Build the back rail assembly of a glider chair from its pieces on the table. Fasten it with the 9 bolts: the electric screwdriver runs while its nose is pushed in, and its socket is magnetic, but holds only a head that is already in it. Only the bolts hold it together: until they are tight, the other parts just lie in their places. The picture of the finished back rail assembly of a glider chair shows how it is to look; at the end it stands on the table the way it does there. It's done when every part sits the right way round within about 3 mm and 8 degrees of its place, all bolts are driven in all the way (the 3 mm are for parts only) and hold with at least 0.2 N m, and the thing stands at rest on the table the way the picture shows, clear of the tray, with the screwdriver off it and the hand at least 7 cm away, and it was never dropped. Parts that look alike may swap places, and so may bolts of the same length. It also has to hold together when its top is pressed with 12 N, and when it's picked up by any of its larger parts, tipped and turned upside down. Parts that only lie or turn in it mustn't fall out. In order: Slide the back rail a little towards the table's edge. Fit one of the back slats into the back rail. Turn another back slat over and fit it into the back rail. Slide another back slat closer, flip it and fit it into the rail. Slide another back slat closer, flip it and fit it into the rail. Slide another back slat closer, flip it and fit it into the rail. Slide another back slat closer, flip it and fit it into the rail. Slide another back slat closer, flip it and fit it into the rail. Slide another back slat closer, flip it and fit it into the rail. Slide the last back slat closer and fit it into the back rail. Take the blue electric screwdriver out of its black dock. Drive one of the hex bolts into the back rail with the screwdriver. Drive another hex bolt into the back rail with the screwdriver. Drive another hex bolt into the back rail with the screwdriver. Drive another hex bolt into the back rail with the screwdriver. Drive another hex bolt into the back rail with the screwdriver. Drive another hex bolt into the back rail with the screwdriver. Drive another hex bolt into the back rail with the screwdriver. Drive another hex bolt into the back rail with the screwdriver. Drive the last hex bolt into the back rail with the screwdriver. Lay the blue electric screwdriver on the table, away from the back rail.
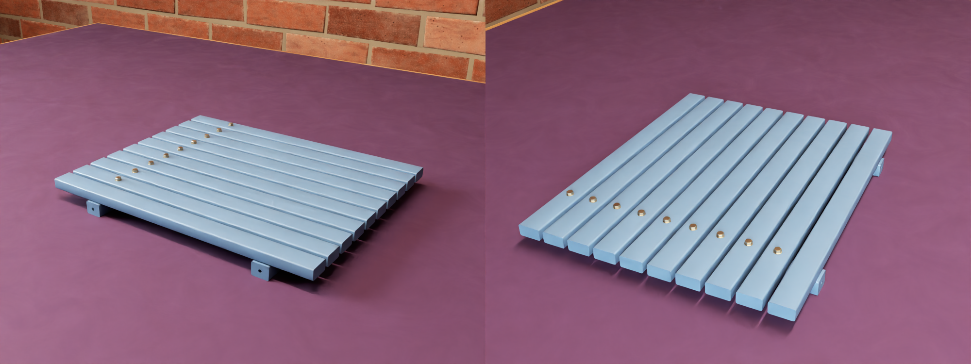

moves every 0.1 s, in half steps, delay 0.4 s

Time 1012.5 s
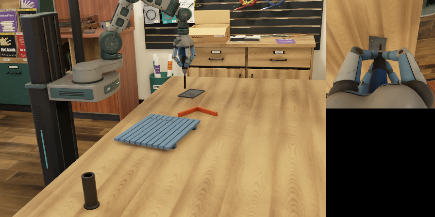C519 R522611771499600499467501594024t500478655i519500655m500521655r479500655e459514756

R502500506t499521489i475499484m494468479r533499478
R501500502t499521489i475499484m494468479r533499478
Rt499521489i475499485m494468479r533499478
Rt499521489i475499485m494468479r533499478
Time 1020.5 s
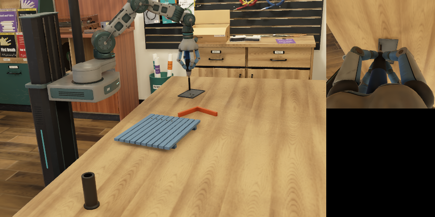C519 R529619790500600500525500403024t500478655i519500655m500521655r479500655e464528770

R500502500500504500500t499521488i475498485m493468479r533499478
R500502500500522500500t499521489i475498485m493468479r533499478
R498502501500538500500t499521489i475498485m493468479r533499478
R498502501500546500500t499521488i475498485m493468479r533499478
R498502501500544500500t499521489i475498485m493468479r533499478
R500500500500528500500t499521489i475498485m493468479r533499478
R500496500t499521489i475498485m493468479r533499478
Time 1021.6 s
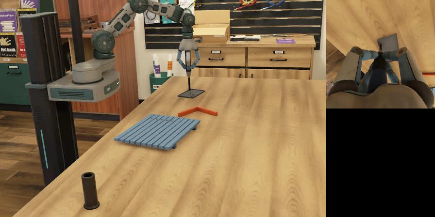C519 R529619790500600499491499400024t500478655i519500655m500521655r479500655e464528771

R487490466522490491500t499521489i475498485m493468479r533499478
R481492456527488487500t499521489i475498485m493468479r534499477
R475496443534486483500t499521488i475498485m493468479r534499477
R471504436541482478500t499521488i475498485m493468479r534499477
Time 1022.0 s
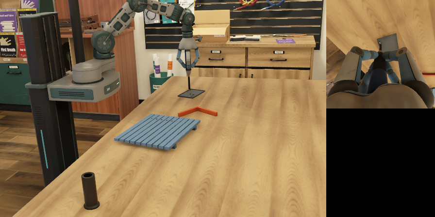C519 R528617789501600502493503400024t500478655i520500655m500521655r479500655e463526769

R468514428548478474500t499521489i475498486m493468479r533499478
R468524422553476468500t499521489i475498485m493468479r533499478e503508400
R469536424553478464500t499521489i475498485m493468479r534499477
R469544430549482463500t499521489i475498485m493468479r534499477
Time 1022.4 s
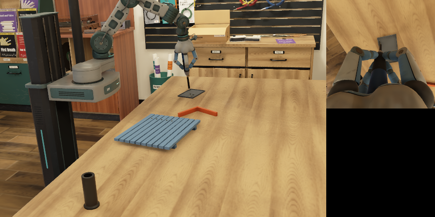C519 R524616780511597524504524403024t500478655i520500655m500521655r479500655e456520759

R476550440544486467500t499521489i475498485m493468479r534499477
R482548451538488469500t499521489i475498485m493468479r533499478
R483542461531490473500t499521489i475498485m493468479r533499478
R486536471525492479500t499521489i475498485m493468479r533499478
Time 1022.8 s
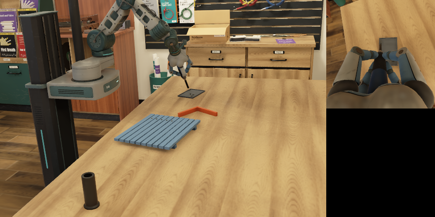C519 R518622766525577559528553420024t500478655i520500655m500521655r479500655e456520739

R491532480520494483500t499521489i475498486m493468479r534499478
R493526485515498487500t499521489i475498486m493468479r533499478
R494518489510498493500t499521489i475498485m493468479r533499478
R496512493506498494500t499521489i475498485m493468479r533499478
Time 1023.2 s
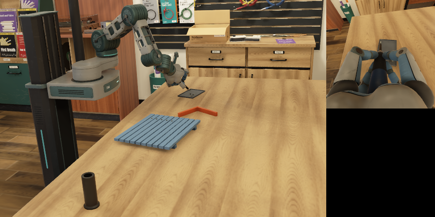C519 R515631757533553578546563438024t500478655i519500655m500521655r479500655e463537714

R497508497505500496500t499521489i476498485m493468479r534499477
R497504497503500497500t499521489i476498485m493468479r534499477
Rt499521489i476498485m493468479r533499478
Rt499521489i476498485m493468479r533499478
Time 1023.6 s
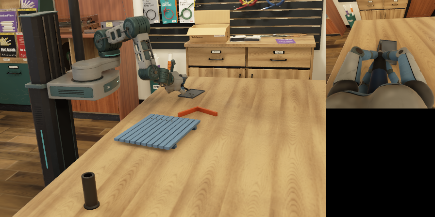C519 R513636754535542584553565445024t500478655i519500655m500521655r479500655e465550703

Rt499521489i476498486m493468479r533499478
Rt499521489i476498486m493468479r534499478
Rt499521489i476498486m493468479r534499478
Rt499521489i476498486m493468479r533499478
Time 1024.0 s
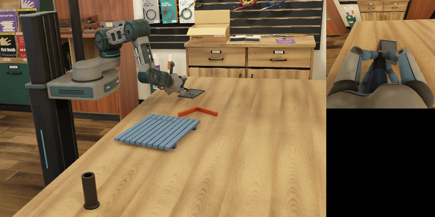C519 R513637754536540585555565447024t500478655i519500655m500521655r479500655e466553701

Rt499521489i476498485m493468479r534499477
Rt499521489i476498485m493468479r534499477
Rt499521489i476498486m493468479r534499477
Rt499521489i476498486m493468479r534499478
Rt499521489i476498486m493468479r534499478
Rt499521489i476498485m493468479r534499477
Rt499521489i476498485m493468479r534499477
Rt499521489i476498486m493468479r534499477
Rt499521489i476498486m493468479r534499477
Rt499521489i476498486m493468479r534499477
R501502504t499521489i476498485m493468479r534499477
R505504509t499521489i476498485m493468479r534499477
R509506514t499521489i476498486m493468479r534499477
R512506517t499520489i476498486m493468479r534499477
R509506516t499520489i476498486m493468479r534499477
R506506511t499521489i476498486m493468479r534499477
R504506505t499521489i476498486m493468479r534499477
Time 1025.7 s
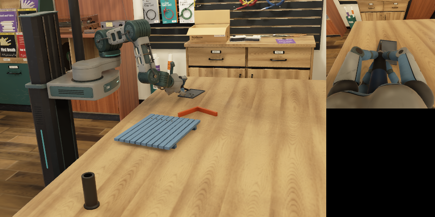C519 R514637755535540585555565447024t500478655i519500655m500521655r479500655e466553701

R504504505t499520489i476498486m493468479r534499477
R502504506t499520489i476498486m493468479r534499477
R502504506t499520489i476498486m493468479r534499477
R502504506t499520489i476498486m493468479r534499477
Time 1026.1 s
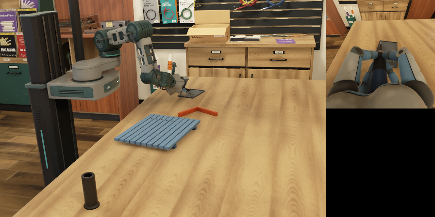C519 R515639758535540585555565447024t500478655i519500655m500521655r479500655e469555703

R502502506t499520489i476498485m493468478r534499476
R502500506t499520489i476498485m493468478r534499476
R502500506t499520489i476498485m493468478r534499476
R502500506t499520490i476498486m493468479r534499477
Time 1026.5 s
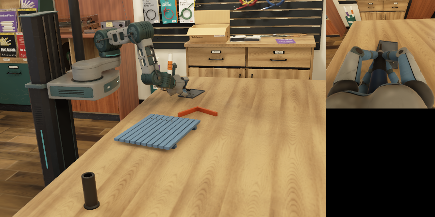C519 R516640759536539585555565447024t500478655i519500655m500521655r479500655e470556704

R502498506t499520489i476499486m493468478r534499476
R500498506t499520489i476499486m493468478r534499476
R498500507t499520489i476499486m493468478r534499476
R496500508t499520489i476499486m493468478r534499476
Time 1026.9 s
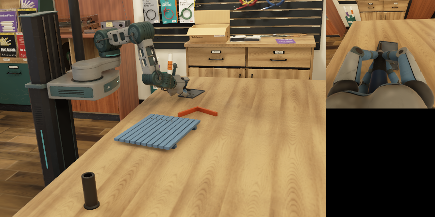C519 R517640761536539585555565447024t500478655i519500655m500521655r479500655e470556704

R496498508t499520489i476499486m493468478r534499476
R496498508t499520489i476499486m493468478r534499476
R497500505499500503500t499520489i476499486m493468478r534499477
Rt499520489i476499486m493468478r534499477
